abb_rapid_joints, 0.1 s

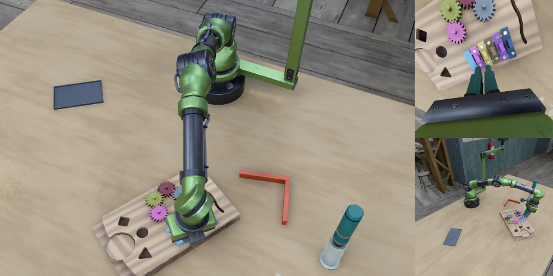R joints -12 64 20 43 -57 106 -52, 527 162 64, -15 -16 -98, -71 71 0, 10. Camera 936 397 993, -57 -26 -78, -42 91 0
MoveAbsJ [-12.0,63.9,20.1,43.0,-56.5,106.0,-52.0], vmax, fine, tool0;
g_MoveTo 10.2;

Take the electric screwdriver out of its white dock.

MoveAbsJ [-14.5,58.6,21.1,48.9,-56.0,103.3,-47.7], vmax, fine, tool0;
g_MoveTo 50.1;
